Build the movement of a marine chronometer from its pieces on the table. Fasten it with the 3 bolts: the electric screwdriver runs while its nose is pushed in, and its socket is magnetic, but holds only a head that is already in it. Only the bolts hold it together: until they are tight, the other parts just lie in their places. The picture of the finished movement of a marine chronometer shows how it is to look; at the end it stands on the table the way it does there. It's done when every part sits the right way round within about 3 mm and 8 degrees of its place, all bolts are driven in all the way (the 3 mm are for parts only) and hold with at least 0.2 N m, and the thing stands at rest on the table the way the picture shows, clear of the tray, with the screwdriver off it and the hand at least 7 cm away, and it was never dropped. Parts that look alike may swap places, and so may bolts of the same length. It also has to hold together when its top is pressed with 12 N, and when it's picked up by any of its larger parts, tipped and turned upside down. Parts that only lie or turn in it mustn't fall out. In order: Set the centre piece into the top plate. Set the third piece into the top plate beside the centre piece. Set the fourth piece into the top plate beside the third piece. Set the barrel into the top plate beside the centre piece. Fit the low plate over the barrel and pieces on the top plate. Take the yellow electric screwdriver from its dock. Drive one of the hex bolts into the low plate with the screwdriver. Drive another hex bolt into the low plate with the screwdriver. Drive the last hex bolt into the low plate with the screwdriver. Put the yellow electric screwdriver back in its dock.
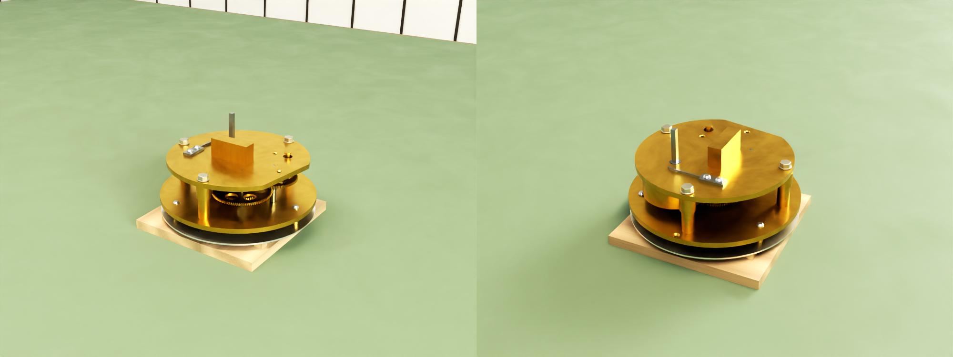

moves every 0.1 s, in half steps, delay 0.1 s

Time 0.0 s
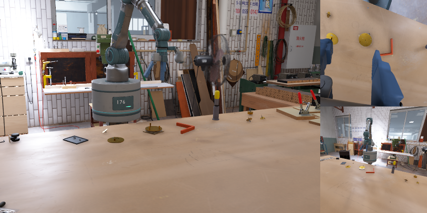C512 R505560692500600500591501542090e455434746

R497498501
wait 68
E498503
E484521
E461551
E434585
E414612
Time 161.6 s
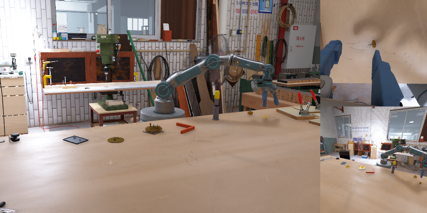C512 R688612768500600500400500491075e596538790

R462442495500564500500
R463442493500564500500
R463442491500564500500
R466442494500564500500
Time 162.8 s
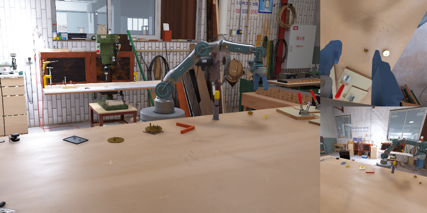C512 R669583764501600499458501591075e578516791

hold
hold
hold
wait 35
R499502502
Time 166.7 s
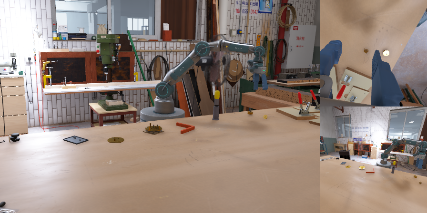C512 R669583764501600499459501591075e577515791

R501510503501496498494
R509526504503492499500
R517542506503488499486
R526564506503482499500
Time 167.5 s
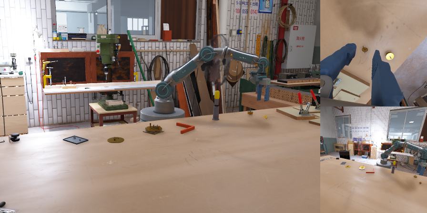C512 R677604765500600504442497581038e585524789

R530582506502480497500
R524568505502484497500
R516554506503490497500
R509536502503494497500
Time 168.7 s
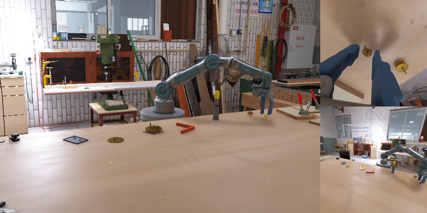C512 R685626767501600507429496571037e595537787

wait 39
R496502502
R496508502500502500500
R496516502
R496522502503502500500
R497522503
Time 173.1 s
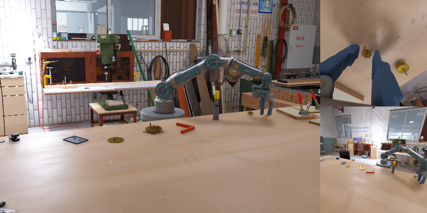C512 R685628767501600507430496571037e595538787

R497516500500502500500
R499510501
R500504500
hold
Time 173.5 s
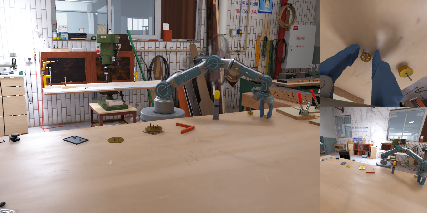C512 R685633767501600508431495572037e596539786

R497498500
R497496500500500500487
R497496500
hold
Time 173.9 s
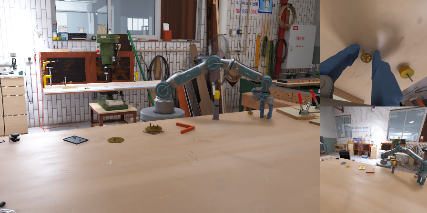C512 R685633767501600508431495572034e597540786

hold
hold
R497498500500500500496
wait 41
R497494503
R497488503
R493480499
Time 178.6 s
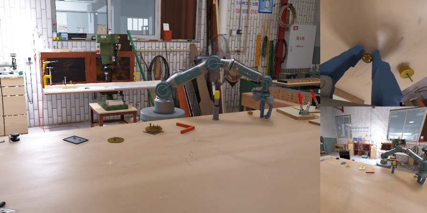C512 R685633767501600508431495572028e597540786

R484470494500504500500
R469462486501508501500
R454458479503510503500
R439456470502516504500
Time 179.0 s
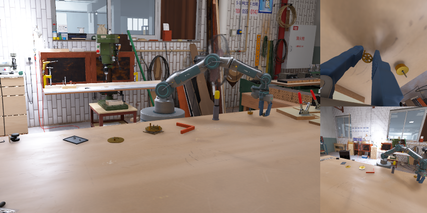C512 R682628765501600508433495574028e594535786

R426458462501520506500
R414462455503522507500
R406466450503524509500
R402470450502524508500
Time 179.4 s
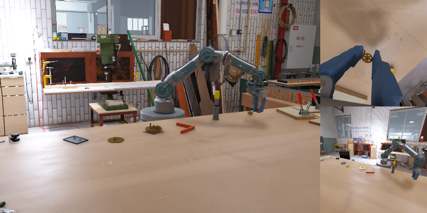C512 R667620757499600510444492582028e583524783

R402474450502524510500
R402478450502524510500
R402484449501524509500
R401484449501524509500
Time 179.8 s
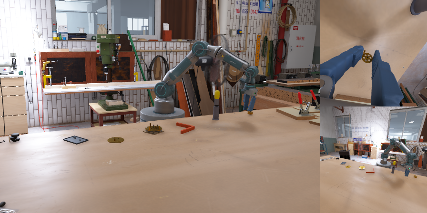C512 R646615746495599512460487591028e571514779

R402484449501524511500
R401488448500524510500
R399492451500526510500
R399490450501526510500
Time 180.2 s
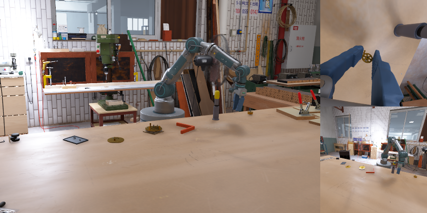C512 R626612735492599514478484596028e560509776

R403492450499524510500
R404492453500524510500
R402492453498524510500
R402494452499524510500
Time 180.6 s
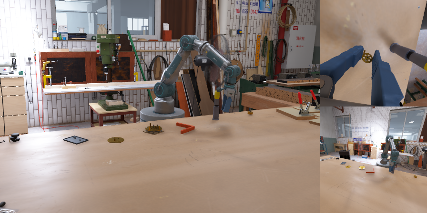C512 R605611725489598517498483598028e551505773

R403496452499524510500
R405492451500524512500
R403490451499524513500
R402494451497524511500
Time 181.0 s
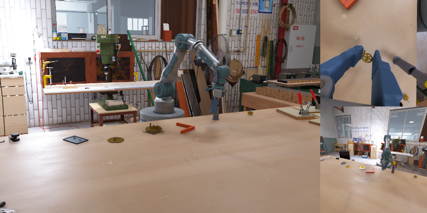C512 R584610715485597520517483597028e543503769

R401500451497522511500
R402506450498522511500
R402510449498524512500
R402514447497524512500
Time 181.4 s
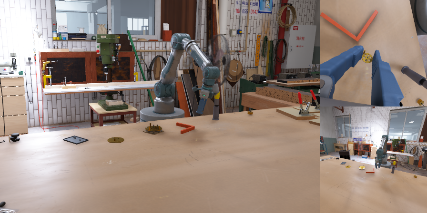C512 R564610704482596521535486593028e536504764

R403518450497522513500
R410524454497520511500
R420528457496520509500
R438534464497516509500
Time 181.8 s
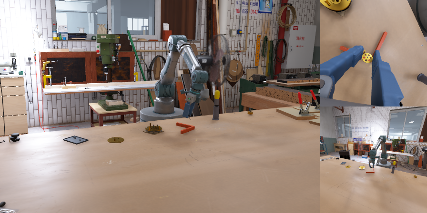C512 R543615694479595524552490585028e530507756

R455538471496510508500
R475536483496506505500
R488530491
R498520497
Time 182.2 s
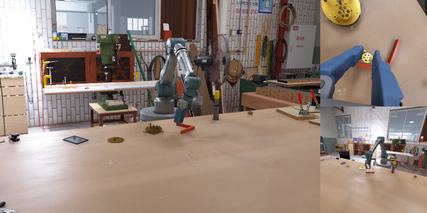C512 R533622687476594524560494580028e528511749

R502512499500500500500
hold
hold
hold
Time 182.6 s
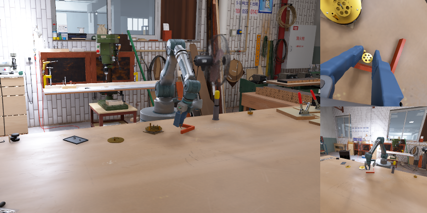C512 R533626687476594525560494580028e528513747

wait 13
R500500500
R502502499
R503502498
R505504494
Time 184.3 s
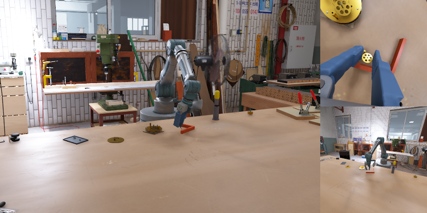C512 R533626686476594525560494580028e529513747

R508504491498500497500
R510502490494500492500
R511498491489500489500
R512496493485500484500
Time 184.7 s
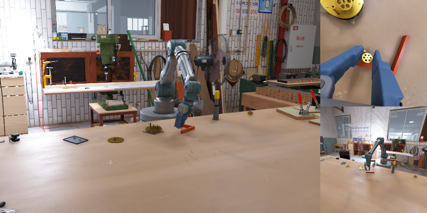C512 R535627684478595523560494580028e529514746

R511494491482500481500
R509496493483500478500
R510498493484500479500
R510498493484500482500
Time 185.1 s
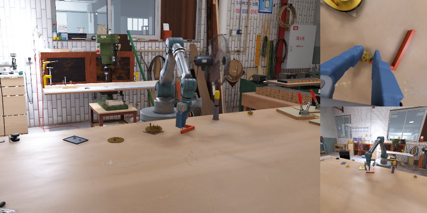C512 R537627682491599512559495581028e525509751

R508496494487500487500
R506498498493500490500
R503496500496500495500
R498492504
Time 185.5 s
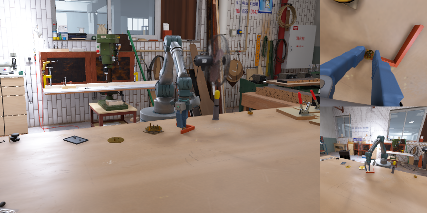C512 R539627681501600503558496581023e523507754

R500498503
hold
hold
R501496502500500500504
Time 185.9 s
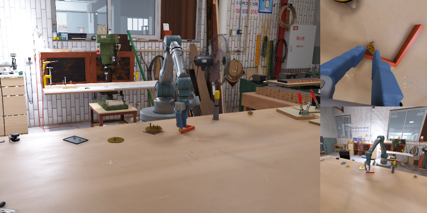C512 R539627681502600503559496581024e523507754

hold
hold
hold
R500498503500500500497
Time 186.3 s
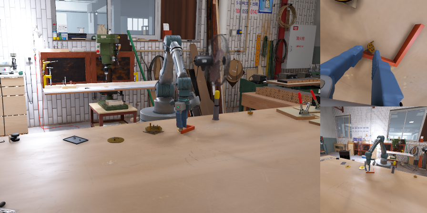C512 R539627681502600503559496581028e523507754

hold
hold
hold
hold
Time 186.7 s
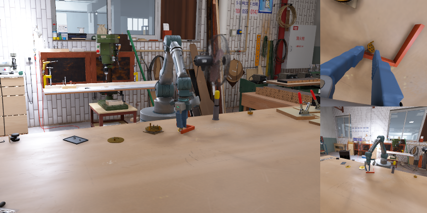C512 R539627681502600503559496581025e523507754

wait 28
R500498500500500500525
hold
hold
hold
hold
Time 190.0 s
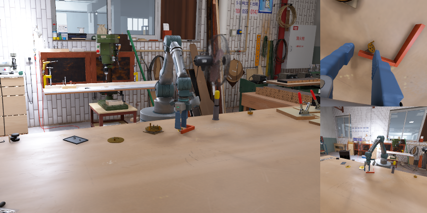C512 R539627681502600503559496581051e523507754

hold
R500496503
R501494504
R501490504
R502482503
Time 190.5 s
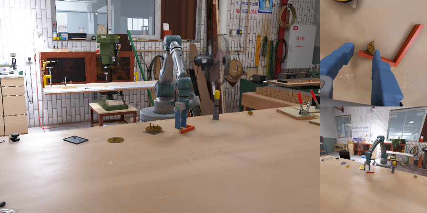C512 R539627681502600503559496581050e523507754

R501476502
R501472502
R501472502
R501478502
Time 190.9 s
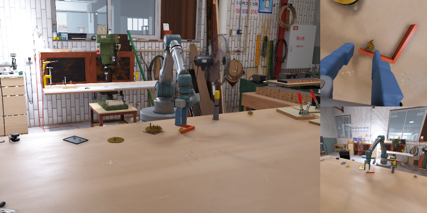C512 R539622681502600503559496581050e523505756

R501486502
R501492502
hold
hold
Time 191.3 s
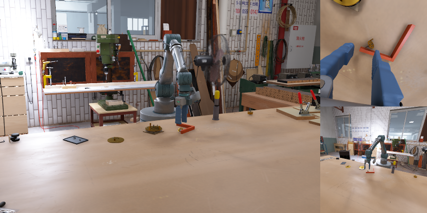C512 R539620681502600503559496581050e522505758

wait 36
E509497
E534488
E567476
E600465
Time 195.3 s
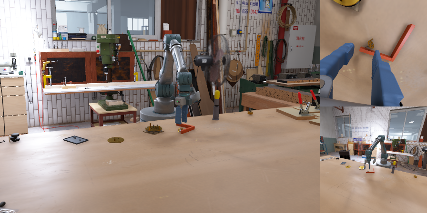C512 R539620681502600503559496581050e522505758

E622457
E629454
E619458
E594467
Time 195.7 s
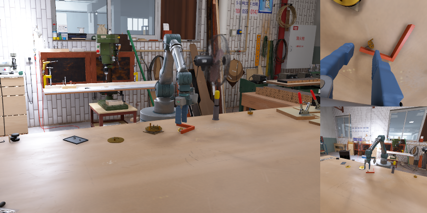C512 R539620681502600503559496581050e522505758

E558479
hold
hold
hold
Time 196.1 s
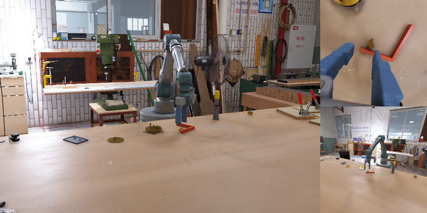C512 R539620681502600503559496581050e522505758

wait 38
R500498503498502501500
R499502506498508501500
R497506510498516501500
R492512513497522502500
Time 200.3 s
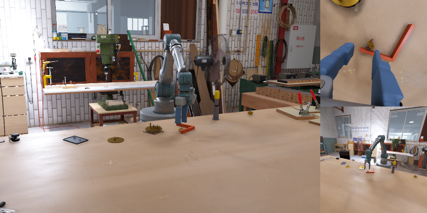C512 R539620681502600503561497579050e522504758

R493516516497524503500
R493518517497524503500
R493518513497520503500
R496514507499512501500
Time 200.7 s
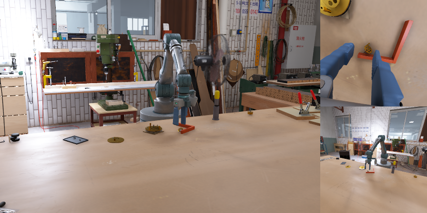C512 R538624684500600501573499568050e522504759

R499508504500506500500
hold
hold
hold
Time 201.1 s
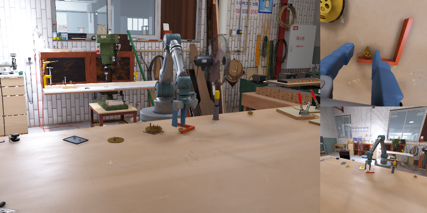C512 R537626685500600500577500563050e522504759

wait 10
R499500502
R500504503
R499512504
R499522504
R499526502
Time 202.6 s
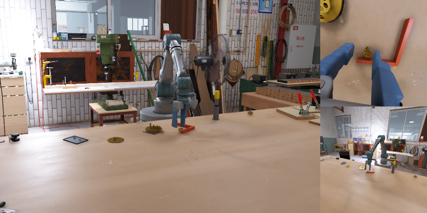C512 R537628685500600500577500564050e522504758

R498524499
R497516497
R494506495
R491500492
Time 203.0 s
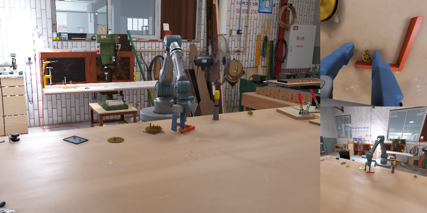C512 R537633685500600500577500564050e523506755

R486500491
R485500490
R482498488
R483496486
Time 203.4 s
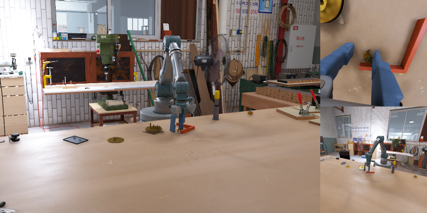C512 R534634682500600500577500564050e522507753

R483496486
R482498488
R482500488
R483498486
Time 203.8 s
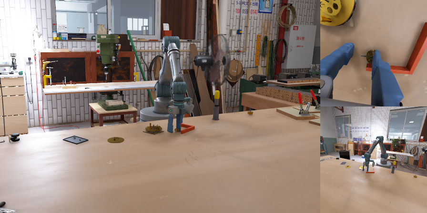C512 R530634679500600500577500564050e520508751

R485496487
R483496489
R482496488
R483498486
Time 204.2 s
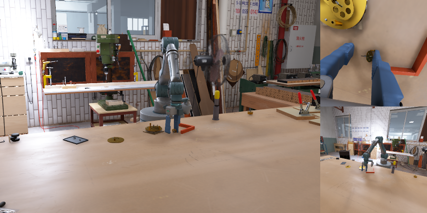C512 R526634676500600500577500564050e519510750

R485500487
R483498489
R483496489
R486496491
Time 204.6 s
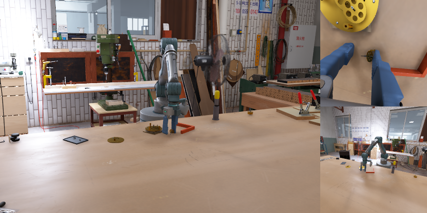C512 R523634673500600500577500564050e517511748

R489498494
R494494498
R500486500
R503476503
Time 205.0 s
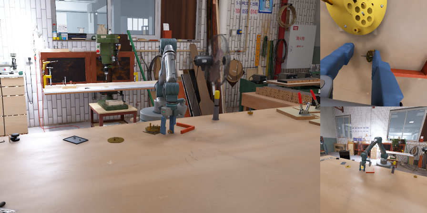C512 R520634671500600500577500564050e516512747

R503468503
R502466504
R500474503
R500484503
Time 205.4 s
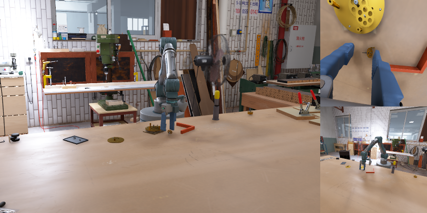C512 R520628671500600500577500563050e516510749

hold
hold
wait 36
R502496501500500500503
R502496501500506500503
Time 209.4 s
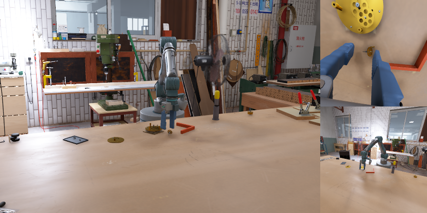C512 R520626671500600500577500563050e516509750

R503496500497514500497
R504494501497526500500
R506492502497538500493
R509492501497550498500
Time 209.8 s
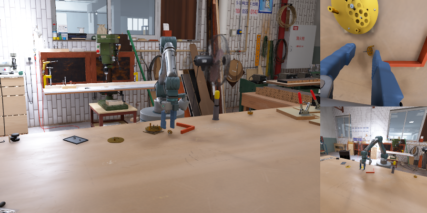C512 R521626671500600499586501552044e516509751

R509492500496560498497
R507492499496564498500
R507492498495564496500
R509496497495562495500
